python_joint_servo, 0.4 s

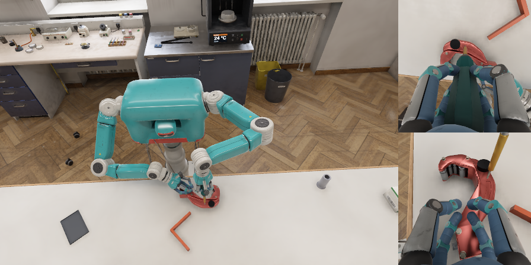R joints 45 21 -66 107 -142 44 -34, 363 119 822, 21 80 -57, 59 -56 -58, 16, tips 0 -15 123, 15 0 123, 0 15 123, -15 0 123. L joints 90 58 -75 108 -81 89 33, 435 193 977, 0 2 -100, 80 -60 -1, 23, tips 0 19 122, 18 0 123, 0 -18 122, -19 0 122. Torso joints 410. Base. Camera 956 196 1930, -67 -1 -74, 2 100 -4
right.servo_j([0.792, 0.358, -1.160, 1.861, -2.480, 0.764, -0.585])
right.gripper.move(0.016)
right.move_thumb(0.000, -0.015, 0.123)
right.move_index(0.015, 0.000, 0.123)
right.move_middle(0.000, 0.015, 0.123)
right.move_ring(-0.015, 0.000, 0.123)
left.servo_j([1.575, 1.007, -1.309, 1.891, -1.416, 1.551, 0.572])
left.gripper.move(0.023)
left.move_thumb(0.000, 0.019, 0.122)
left.move_index(0.018, 0.000, 0.123)
left.move_middle(0.000, -0.018, 0.122)
left.move_ring(-0.019, 0.000, 0.122)
torso.move(0.410)
base.move(0.000, 0.000, 0.000)

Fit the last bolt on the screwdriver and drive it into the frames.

right.servo_j([0.787, 0.361, -1.165, 1.846, -2.471, 0.752, -0.592])
right.gripper.move(0.034)
right.move_thumb(0.000, -0.016, 0.123)
right.move_index(0.015, 0.000, 0.124)
right.move_middle(0.000, 0.032, 0.127)
left.servo_j([1.562, 1.002, -1.315, 1.892, -1.431, 1.540, 0.573])
left.gripper.move(0.008)
left.move_thumb(0.000, 0.002, 0.113)
left.move_index(-0.009, 0.003, 0.106)
left.move_middle(-0.002, 0.007, 0.107)
left.move_ring(0.008, 0.003, 0.105)
